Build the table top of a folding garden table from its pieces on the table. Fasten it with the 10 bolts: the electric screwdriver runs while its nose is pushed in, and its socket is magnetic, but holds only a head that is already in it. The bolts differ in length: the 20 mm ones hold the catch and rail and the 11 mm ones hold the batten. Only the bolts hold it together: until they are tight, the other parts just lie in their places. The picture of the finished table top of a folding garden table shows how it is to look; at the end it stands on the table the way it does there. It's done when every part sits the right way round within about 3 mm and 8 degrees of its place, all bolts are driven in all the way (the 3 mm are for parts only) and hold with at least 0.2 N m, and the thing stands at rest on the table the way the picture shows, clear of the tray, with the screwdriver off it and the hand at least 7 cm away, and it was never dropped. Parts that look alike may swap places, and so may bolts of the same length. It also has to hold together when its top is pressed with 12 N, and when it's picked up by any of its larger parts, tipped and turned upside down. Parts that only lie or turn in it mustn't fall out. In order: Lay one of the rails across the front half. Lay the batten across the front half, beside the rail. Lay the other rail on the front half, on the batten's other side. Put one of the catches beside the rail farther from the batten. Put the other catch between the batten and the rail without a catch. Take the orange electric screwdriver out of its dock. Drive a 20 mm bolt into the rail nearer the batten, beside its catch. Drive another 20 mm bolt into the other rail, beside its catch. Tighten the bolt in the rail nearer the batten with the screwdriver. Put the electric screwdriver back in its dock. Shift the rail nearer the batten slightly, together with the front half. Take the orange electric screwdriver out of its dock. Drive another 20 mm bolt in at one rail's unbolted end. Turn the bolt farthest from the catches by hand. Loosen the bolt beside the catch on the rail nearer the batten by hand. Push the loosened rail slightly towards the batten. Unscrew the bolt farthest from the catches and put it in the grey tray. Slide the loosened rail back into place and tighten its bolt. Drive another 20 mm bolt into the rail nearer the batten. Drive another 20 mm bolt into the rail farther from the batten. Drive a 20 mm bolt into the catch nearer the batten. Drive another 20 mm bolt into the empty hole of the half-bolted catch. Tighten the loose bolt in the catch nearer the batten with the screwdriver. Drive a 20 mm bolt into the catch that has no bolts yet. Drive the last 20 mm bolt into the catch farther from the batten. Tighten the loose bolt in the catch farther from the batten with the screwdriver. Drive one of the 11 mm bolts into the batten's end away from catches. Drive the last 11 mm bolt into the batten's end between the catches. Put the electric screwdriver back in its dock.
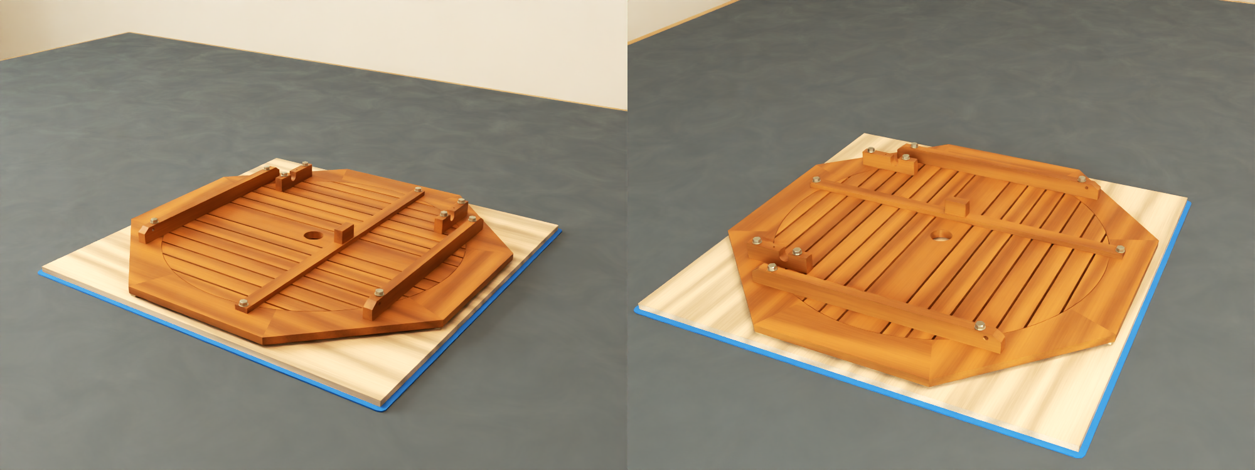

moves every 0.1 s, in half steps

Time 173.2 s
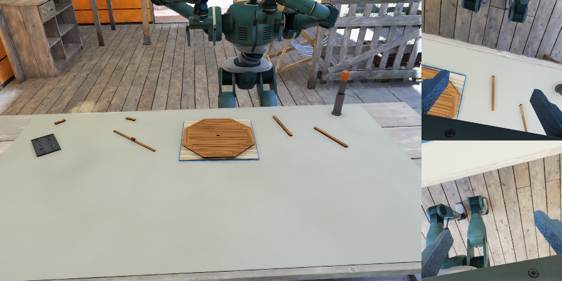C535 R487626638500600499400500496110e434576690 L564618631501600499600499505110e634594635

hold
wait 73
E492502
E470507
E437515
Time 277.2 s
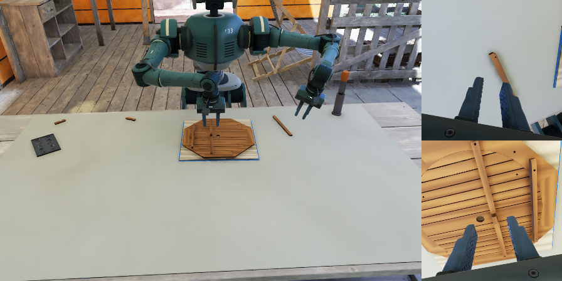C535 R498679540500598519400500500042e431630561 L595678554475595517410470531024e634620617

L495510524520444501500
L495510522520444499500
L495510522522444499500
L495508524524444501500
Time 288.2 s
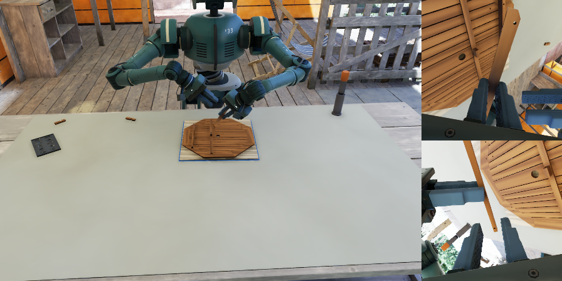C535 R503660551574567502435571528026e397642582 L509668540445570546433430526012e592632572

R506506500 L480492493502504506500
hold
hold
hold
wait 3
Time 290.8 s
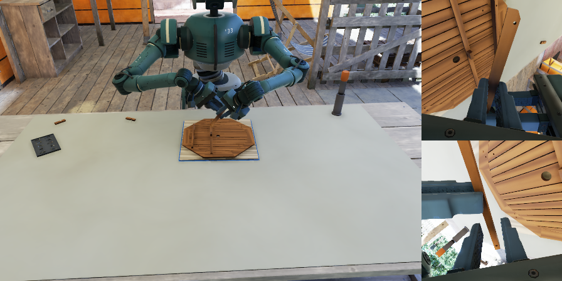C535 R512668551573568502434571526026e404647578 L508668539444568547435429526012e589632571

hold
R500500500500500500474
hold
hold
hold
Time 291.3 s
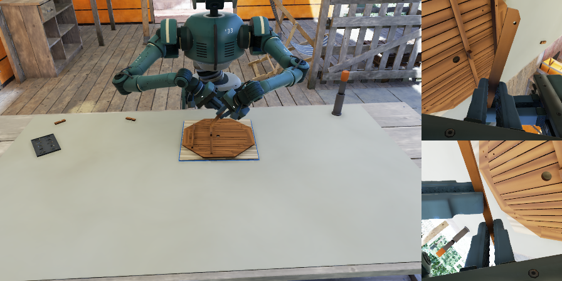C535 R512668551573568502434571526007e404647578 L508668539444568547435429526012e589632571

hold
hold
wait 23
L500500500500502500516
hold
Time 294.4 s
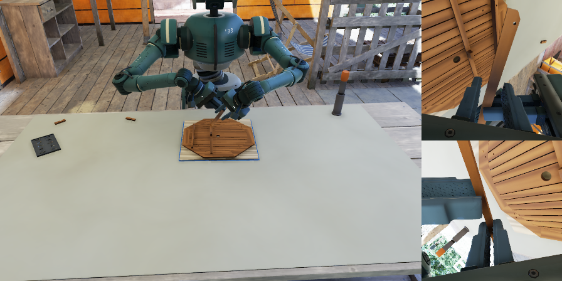C535 R512668551573568502434570526006e404647578 L508667539445569547435429527028e589632570

L519482487
L531470479498500498500e508472498
L547466476494500494500
L563470477490502490500
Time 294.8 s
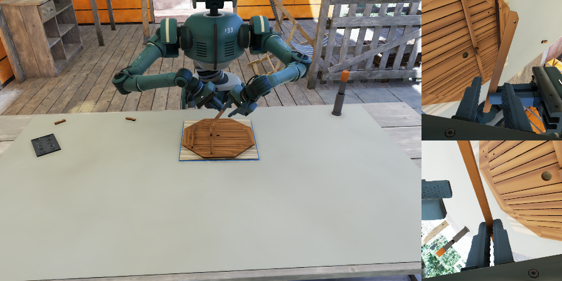C535 R512668552574568502434571526006e404646578 L516661535447572545433432529028e591627570

L579482480489502485500
L591494486485502481500
L596506495483504481500
L598512499483504481500
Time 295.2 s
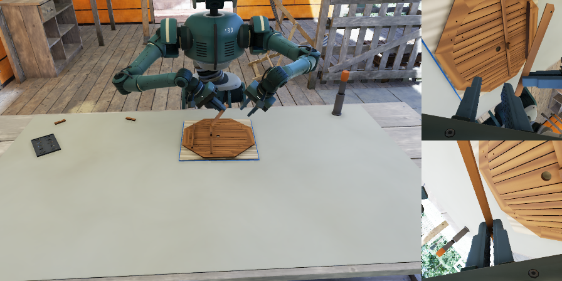C535 R512668552574568502434571526006e404646578 L536660532458583537426445538028e600622574

L600516501483502479500
L600518503483502479500
L600520505483502479500
L600518505483502479500
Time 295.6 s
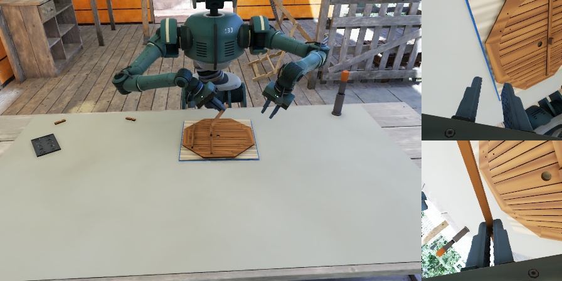C535 R512668551574568502434571526006e404646578 L558664533472592526419463545028e612620583

L600516505483502479500
L600516505483502479500
L600516505483502481500
L600514503483502481500
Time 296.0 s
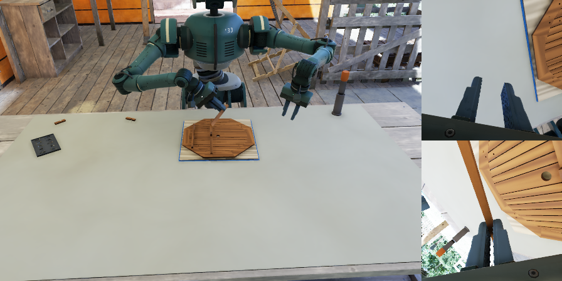C535 R512668551574568502434571526006e404646578 L580667534486598513415481550028e622618593

L596512503485500479500
L588510500485500481500
L572508500487500485500
L548506500490500490500e513492523
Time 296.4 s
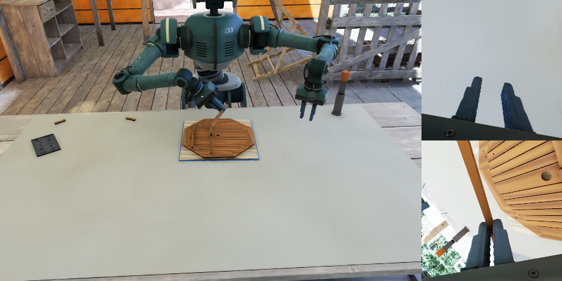C535 R512668552573568502434571526006e404646578 L597669534498600503414497551028e628618602

L524504499
L508502498498500498500
hold
L500498500
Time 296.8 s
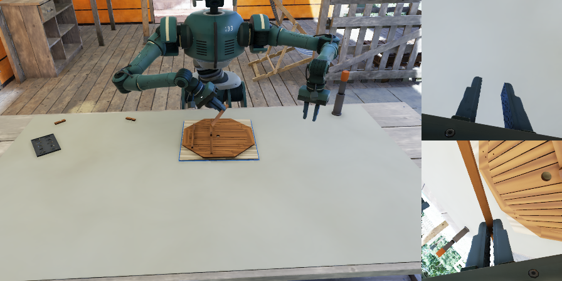C535 R512668551573568502434571526006e404645579 L599670534500600502414499551028e629617604

hold
hold
hold
B500504500
B500512500
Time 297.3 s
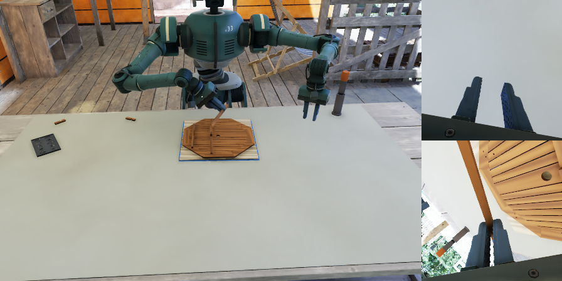C535 R512668551574568502434571526006e405645579 L600669534500600502414499551028e629617604

B500519500
R502500500 B500523500
B500522500
B500516500
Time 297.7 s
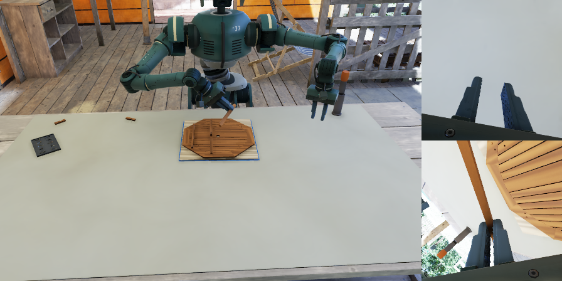C535 R522668552573568502434570526006e414645579 L609669534500600502414499551028e638617604

hold
hold
hold
hold
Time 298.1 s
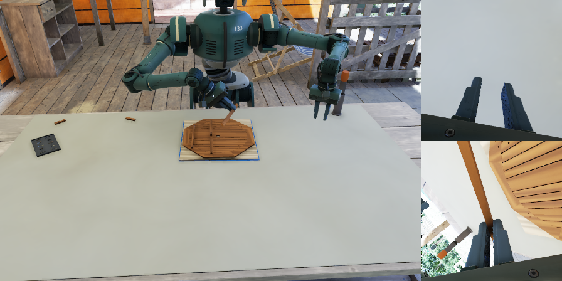C535 R523668552574568502434571526006e415645579 L610669534500600502414499551028e640617605

hold
hold
hold
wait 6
R500500500502502500500
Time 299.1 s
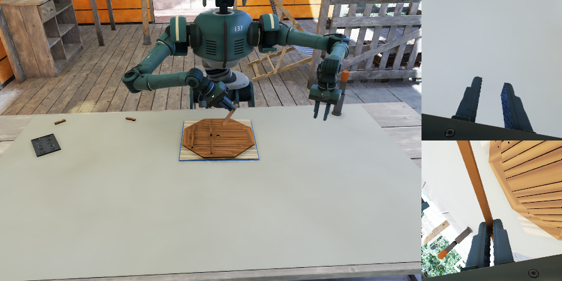C535 R523668552573568502434570526006e415645579 L610669534500600502414499551028e640617605

R502502498506506502500
R504504498514512507500
R506510494523524511500
R508512492529534513500
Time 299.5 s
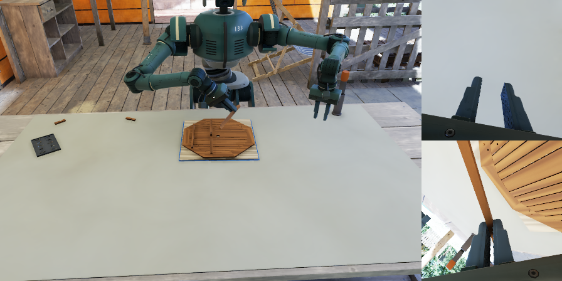C535 R524670551570572502435562544006e417645578 L610669534500600502414499551028e640617605

R508514490535540516500
R510516491537544518500
R510516492535546518500
R510516492533546518500
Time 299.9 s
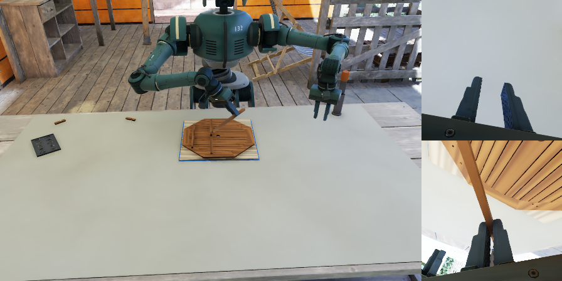C535 R526673550560580501449538578006e423644574 L610669534500600502414499551028e640617605

R508516490531548518500
R507514488529550517500
R507514488527552517500
R508514490525554517500
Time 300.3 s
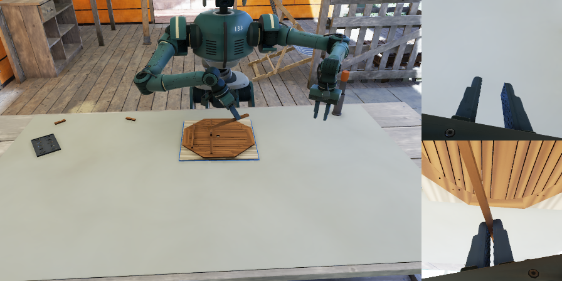C535 R528676548549587498480513597006e430643570 L610669534500600502414499551028e640617605

R510514491521554517500
R511514489519554515500
R511514489517556513500
R509514488515556513500
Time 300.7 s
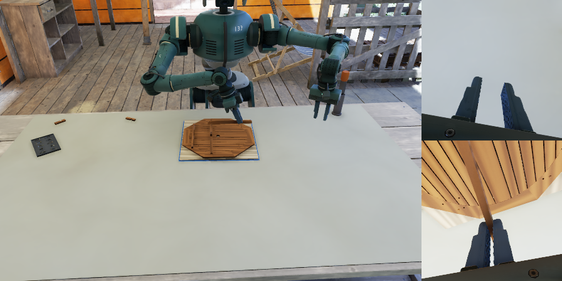C535 R530679545537593493521499598006e437642567 L610669534500600502414499551028e640617605

R509514488513556513500
R509514488511558513500
R508514490508558510500
R506514490506558510500
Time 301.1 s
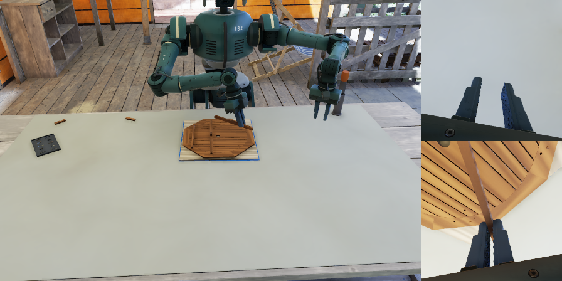C535 R532682543525596487560495580006e445643565 L610669534500600502414499551028e640617605

R506516490504560508500
R509516488502560506500
R508516490498558506500
R504516490496558504500
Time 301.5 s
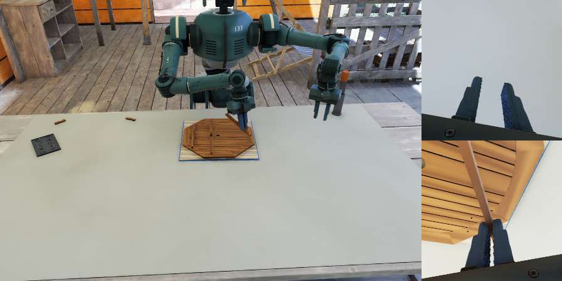C535 R534686541512597479589499546006e453644565 L610669534500600502414499551028e640617605

R502516492494558502500
R502518494492556502500
R502520494492548500500
R500524494494538500500
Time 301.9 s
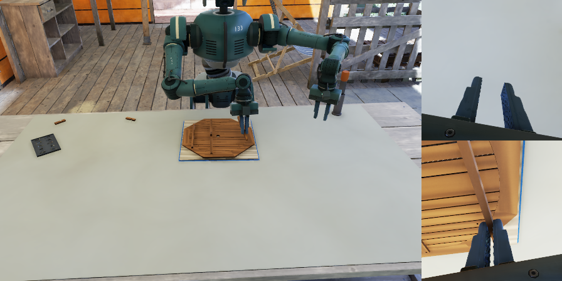C535 R535690539502596471600500508006e459647566 L610669534500600502414499551028e640617605

R500528498496524500500
R500526500496512500500
R500518500
R500512500
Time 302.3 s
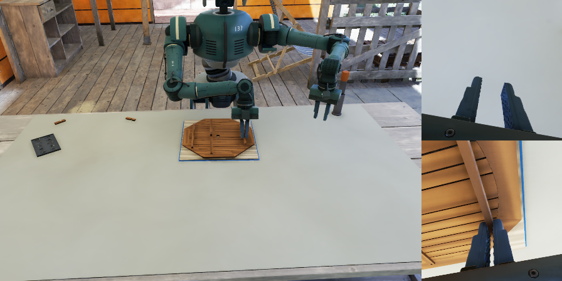C535 R535695538500595469600500500006e460650568 L610669534500600502414499551028e640617605

hold
hold
hold
hold
R500500500
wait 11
R500504500
R500508500
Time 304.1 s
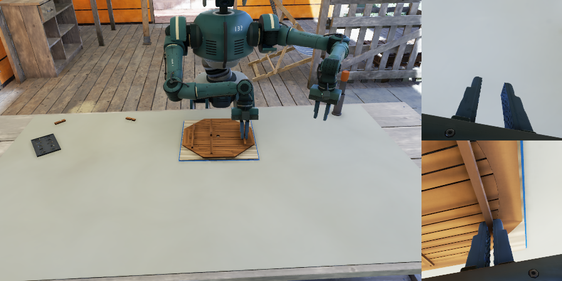C535 R535696538500595469600500500006e460650568 L610669534500600502414499551028e640617605

R500510500
R500508500
R500508500
R500508500
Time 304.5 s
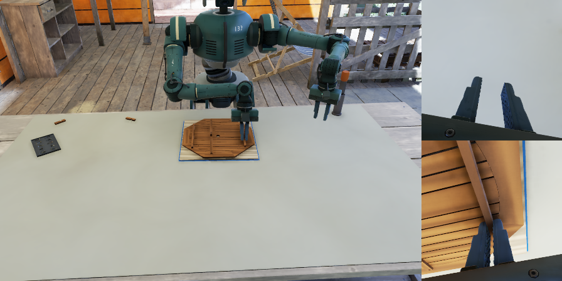C535 R535698538500595469600500500006e460651568 L610669534500600502414499551028e640617605

R500508500
R500500500
hold
hold
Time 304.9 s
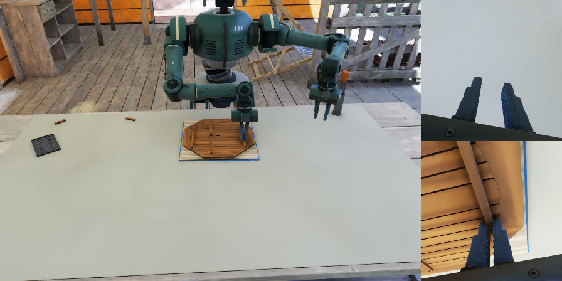C535 R535698538500595469600500500006e460651568 L610669534500600502414499551028e640617605

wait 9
R500500500500500500515
R500500500500500500509
hold
hold
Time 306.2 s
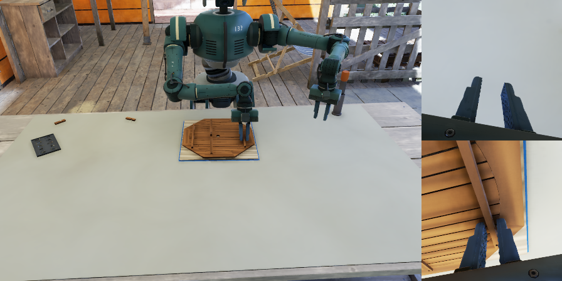C535 R535698538500595469600500500015e460651568 L610669534500600502414499551028e640617605

hold
R500494500
R500484502500500500527
R500468506
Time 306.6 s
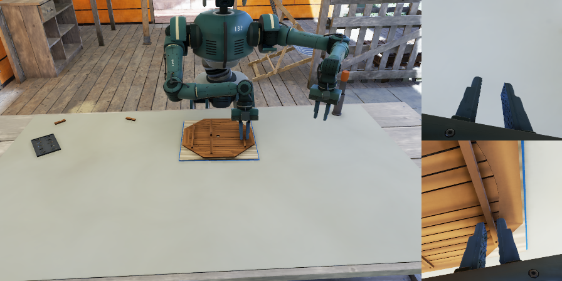C535 R535696539500595469600500500019e460651568 L610669534500600502414499551028e640617605

R499454514
R501444522e499464482
R501442528e499456480
R501452524e499458482
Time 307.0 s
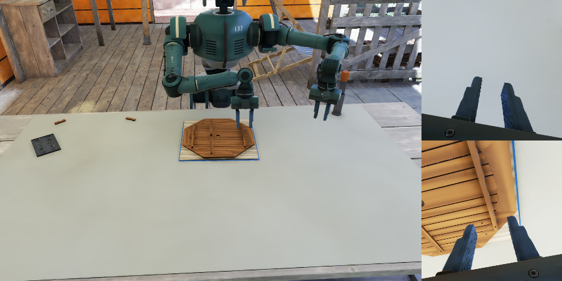C535 R535684544500595469600500500042e460644565 L610669534500600502414499551028e640617605

R501468516e499464486
R500486506
hold
R500500500
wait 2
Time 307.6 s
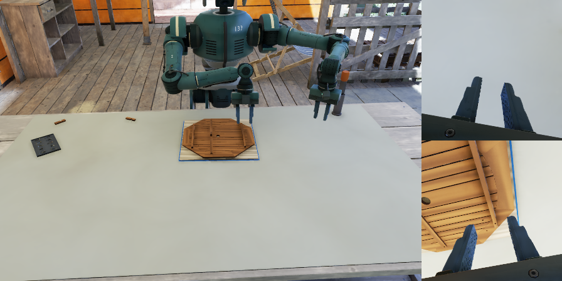C535 R535681545500595469600500500042e460639563 L610669534500600502414499551028e640617605

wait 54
R498500500500500500503
R488500505504496502500
R473500511508490504500
R451502520512482507495
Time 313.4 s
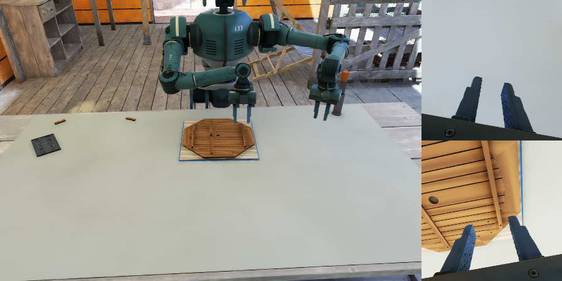C535 R531681547499596473600502506045e457639563 L610669534500600502414499551028e640617605

R431504529518476509500
R416508534522470509500e418476502
R410510538522468507500
R406510541522468505500
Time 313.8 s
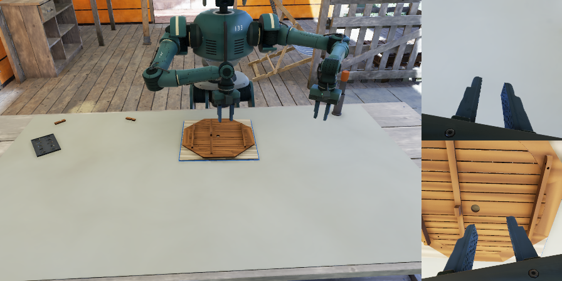C535 R512682555498599487596506528040e440636564 L610669534500600502414499551028e640617605

R404510543524470503500
R404508539522470499500
R406506539520472497500
R410506540518472495500
